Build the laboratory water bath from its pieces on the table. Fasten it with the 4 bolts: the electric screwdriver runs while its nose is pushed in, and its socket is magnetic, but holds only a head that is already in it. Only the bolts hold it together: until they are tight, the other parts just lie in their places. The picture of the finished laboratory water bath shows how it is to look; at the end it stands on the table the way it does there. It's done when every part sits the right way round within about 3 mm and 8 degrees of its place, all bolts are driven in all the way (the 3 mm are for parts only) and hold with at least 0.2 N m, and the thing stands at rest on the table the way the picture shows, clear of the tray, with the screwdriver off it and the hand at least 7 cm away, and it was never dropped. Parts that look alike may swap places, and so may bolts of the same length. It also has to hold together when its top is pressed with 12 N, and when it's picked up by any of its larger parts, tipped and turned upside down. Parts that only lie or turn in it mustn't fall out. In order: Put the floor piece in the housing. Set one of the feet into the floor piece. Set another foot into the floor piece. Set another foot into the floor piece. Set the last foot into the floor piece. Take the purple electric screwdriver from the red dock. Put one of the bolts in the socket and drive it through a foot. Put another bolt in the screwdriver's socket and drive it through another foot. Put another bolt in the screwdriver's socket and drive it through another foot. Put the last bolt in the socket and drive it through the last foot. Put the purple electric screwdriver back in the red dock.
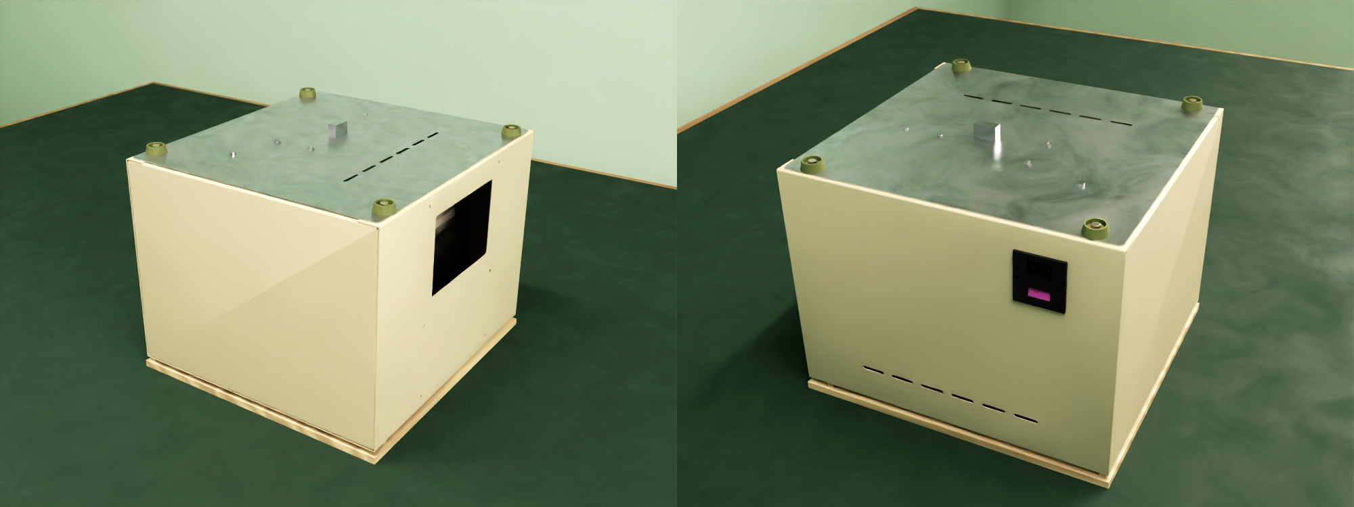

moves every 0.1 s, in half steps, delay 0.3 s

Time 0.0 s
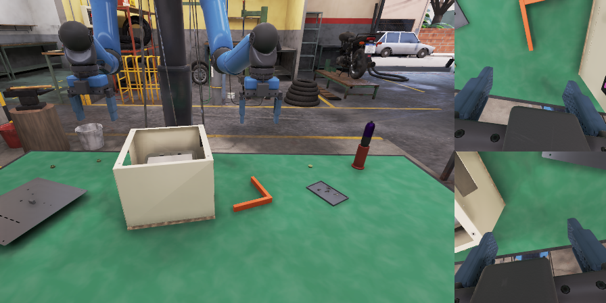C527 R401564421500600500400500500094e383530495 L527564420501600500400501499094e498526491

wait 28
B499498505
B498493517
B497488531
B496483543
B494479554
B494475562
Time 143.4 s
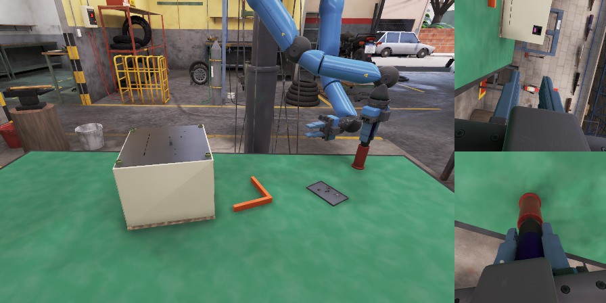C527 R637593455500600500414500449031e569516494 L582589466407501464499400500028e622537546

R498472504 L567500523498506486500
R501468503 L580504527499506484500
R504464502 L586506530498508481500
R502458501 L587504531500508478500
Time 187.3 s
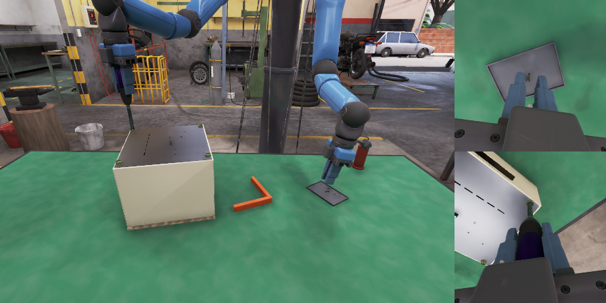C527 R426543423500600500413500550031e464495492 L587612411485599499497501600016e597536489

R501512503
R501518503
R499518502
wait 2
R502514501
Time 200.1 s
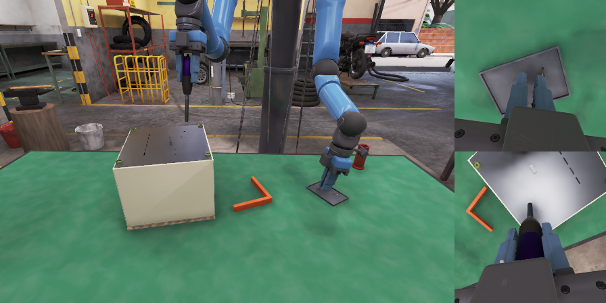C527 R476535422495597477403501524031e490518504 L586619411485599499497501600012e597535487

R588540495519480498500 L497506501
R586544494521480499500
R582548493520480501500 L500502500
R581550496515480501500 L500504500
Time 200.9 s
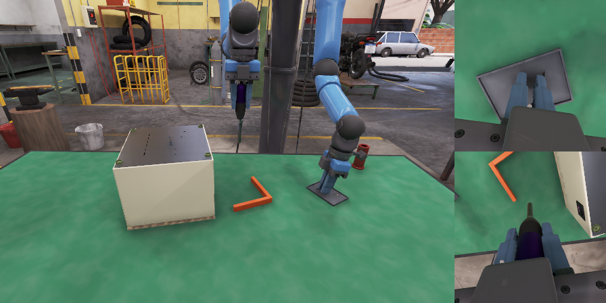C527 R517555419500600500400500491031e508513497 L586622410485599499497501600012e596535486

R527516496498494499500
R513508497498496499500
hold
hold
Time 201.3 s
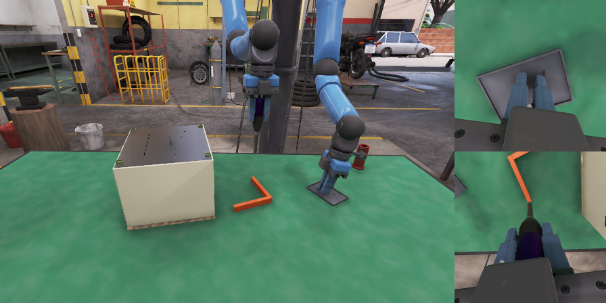C527 R527563419500600500402500483031e513512497 L586622410485599498497501600011e596535485

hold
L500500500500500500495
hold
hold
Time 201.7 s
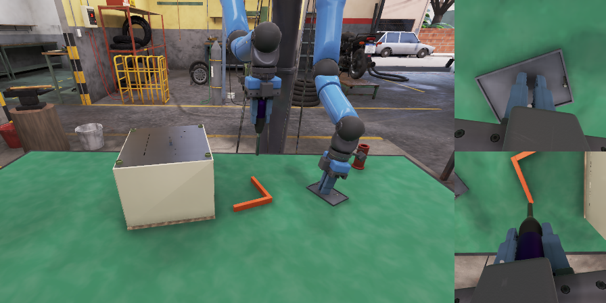C527 R528563418500600500402500482031e513512497 L586622410485599499497501600012e596535485

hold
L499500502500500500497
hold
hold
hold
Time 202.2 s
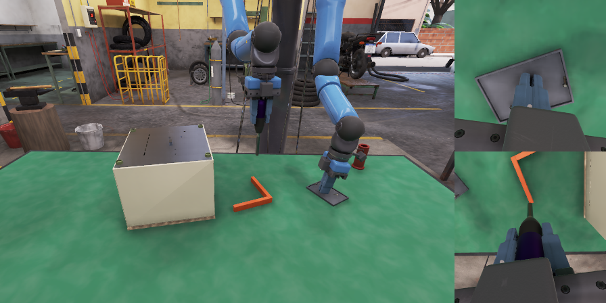C527 R528563418500600500402500482031e513512497 L586622410485599499497501600003e596535485

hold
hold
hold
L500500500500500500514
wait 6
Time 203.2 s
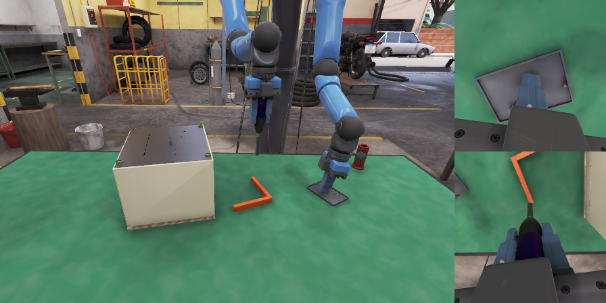C527 R528563418500600500402500482031e513512497 L586622410485599499497501600000e596535485

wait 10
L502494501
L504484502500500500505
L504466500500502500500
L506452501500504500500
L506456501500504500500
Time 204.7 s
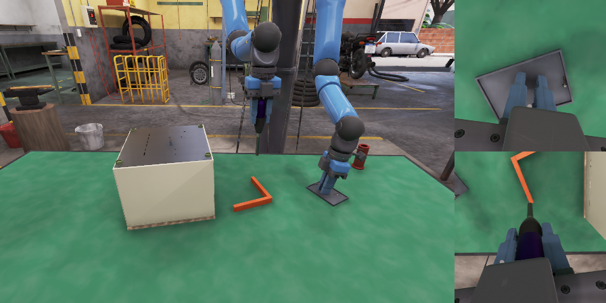C527 R528563418500600500402500482031e513512497 L586622410485599499497501600014e596535486

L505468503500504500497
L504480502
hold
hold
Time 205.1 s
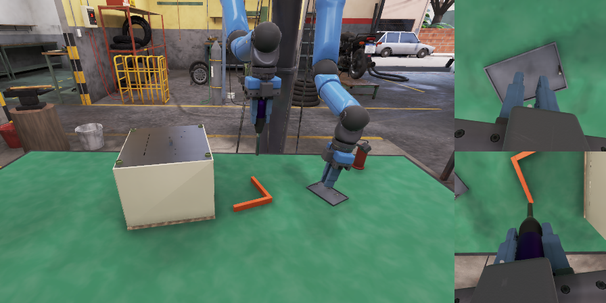C527 R528563418500600500402500482031e513512497 L587613411485599499499501600019e597536489

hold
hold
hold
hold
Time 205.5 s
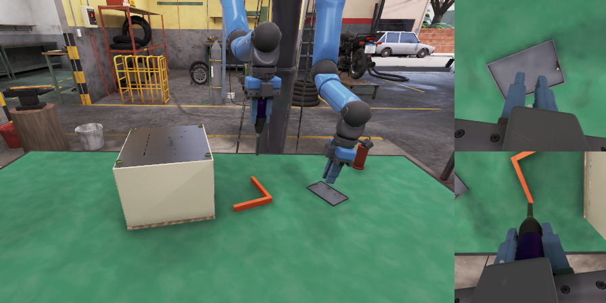C527 R528563418500600500402500482031e513512497 L587611411486599499500501600016e597536489

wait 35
L500498500500498500540
L502494501501490498540
L505490503502480496540
L510484507503462495540
L512474511505444491540
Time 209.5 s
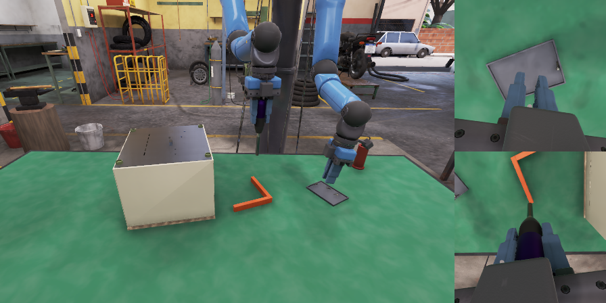C527 R528563418500600500402500482031e513512497 L587611411486599499498501600016e597536489

L512468515505428489540
L514464516505422489540
L515468514505428489530
L512472511505438489500
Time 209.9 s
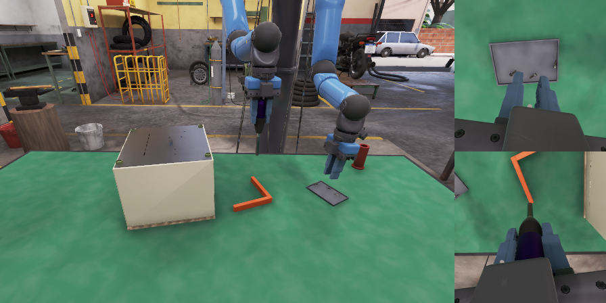C527 R528563418500600500402500482031e513512497 L590606412491600497464499593027e597536492

L509480509505456494500
L505488507504474497500
hold
L501498503500498500500
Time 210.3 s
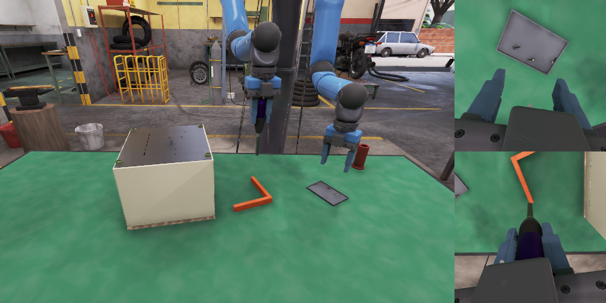C527 R528563418500600500402500482031e513512497 L592600415500600498423501563064e596537495

hold
L500500500
hold
hold
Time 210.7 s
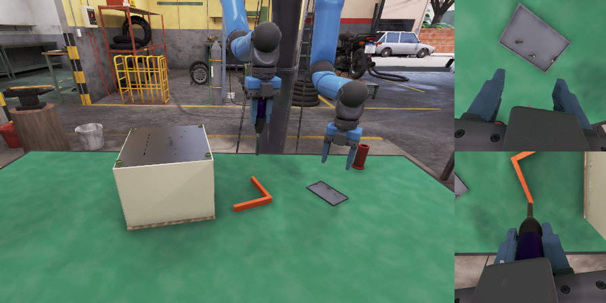C527 R528563418500600500402500482031e513512497 L593599416501600499418501557064e596537496

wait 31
L500500500500504500492
L501504498502514501500
L502508496501528503500
L502514492500548504500
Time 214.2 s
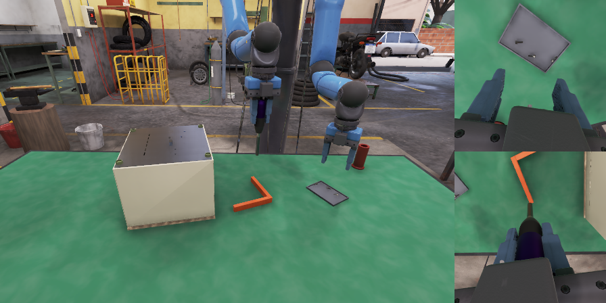C527 R528563418500600500402500482031e513512497 L593599416501600499418501558064e596537496

L502520487501566507492
L501524485500578509500
L501526485499584511492
L500524482498588513500
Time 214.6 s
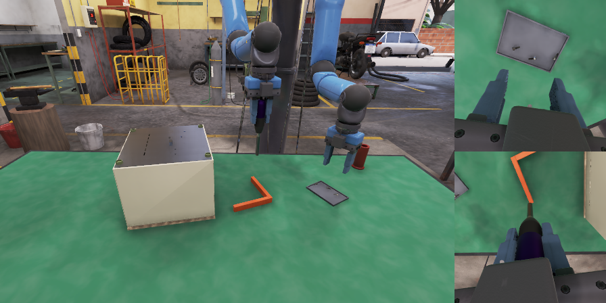C527 R528563418500600500402500482031e513512497 L593602414498600501438498579050e597537494

L500524482495586513492
L501522485494576512500
L500518491495562509492
L501512494495542506500
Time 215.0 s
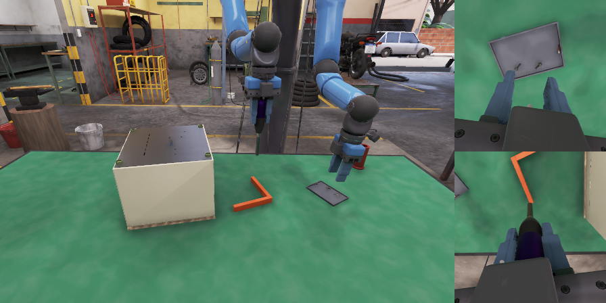C527 R528563418500600500402500482031e513512497 L593607410491600504499496600034e597535487

L500506496495524504492
L501502498499510502500
hold
hold
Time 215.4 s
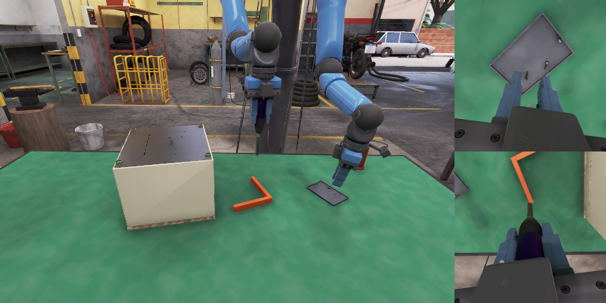C527 R528563418500600500402500482031e513512497 L593611408487599506539500592018e598534482

L499498502
hold
hold
hold
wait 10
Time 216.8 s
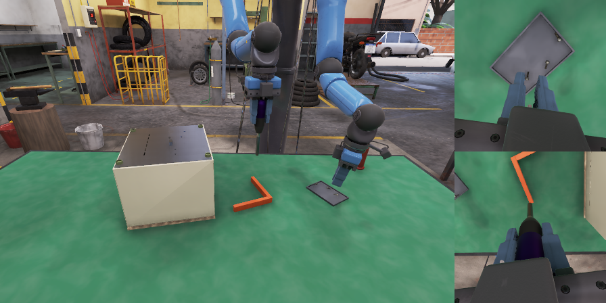C527 R528563418500600500402500482031e513512497 L593611408487599506541500591016e598534482

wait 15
L500500500500500500496
L500506500
L499512502
L497522501500500500506
L496530500
L496532500
L495528502
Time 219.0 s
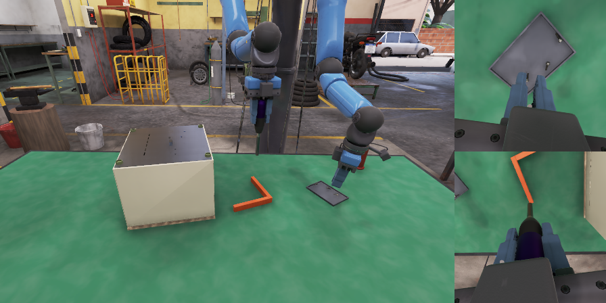C527 R528563418500600500402500482031e513512497 L593614408487599506541500591012e598533481

L495522502
L496514503
L499508502
L499504502
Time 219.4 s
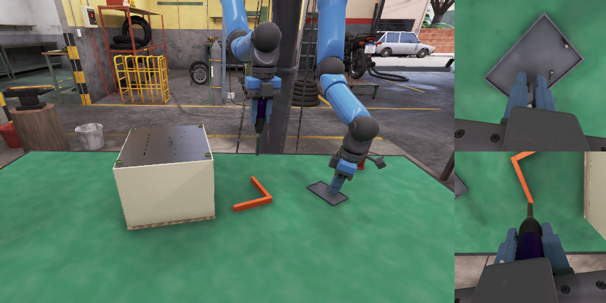C527 R528563418500600500402500482031e513512497 L592621408487599506542500591012e598533478

hold
L500500500
L500500500498500499495
hold
hold
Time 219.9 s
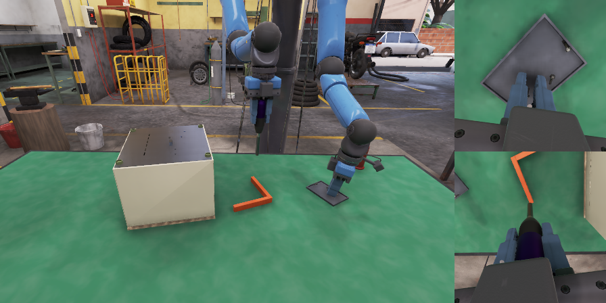C527 R528563418500600500402500482031e513512497 L592622408487599506542500591012e598532478

hold
hold
L502500501500500500497
hold
